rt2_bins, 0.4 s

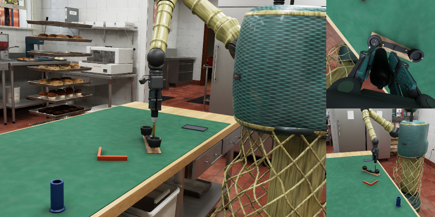R 487 -267 225, -2 -1 -100, 6 -100 1, 32. Base. Camera 775 1249 523, -21 -96 -20, -98 20 5

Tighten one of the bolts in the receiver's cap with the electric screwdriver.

0 128 128 128 128 128 128 204 128 128 128
